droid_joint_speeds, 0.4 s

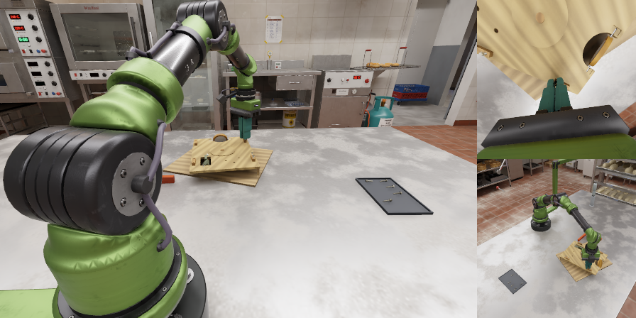R joints 16 58 -1 51 -23 84 7, 556 -166 63, 0 0 -100, 74 67 0, 6. Camera -174 -122 314, 90 -2 -43, -3 -100 -1

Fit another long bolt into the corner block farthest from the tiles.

[-0.18, 0.02, -0.41, 0.00, 0.36, 0.02, 1.88, 0.93]
